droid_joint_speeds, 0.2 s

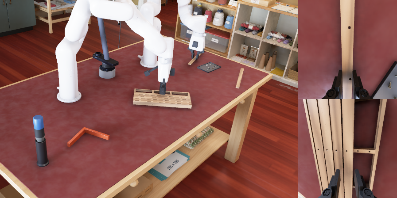R joints 36 22 15 119 -26 45 -150, 404 33 58, 14 -16 -98, -62 76 -21, 30. L joints -15 -1 -45 157 -3 24 47, 229 620 35, 0 0 -100, 97 26 0, 20. Camera 1329 -1255 915, -53 68 -51, 76 65 8

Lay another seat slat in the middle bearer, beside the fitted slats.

[0.03, -0.29, 0.00, -0.10, 0.30, 0.50, 0.52, 0.62, -0.09, -0.61, 0.31, -0.09, -0.86, 0.84, 1.16, 0.83]
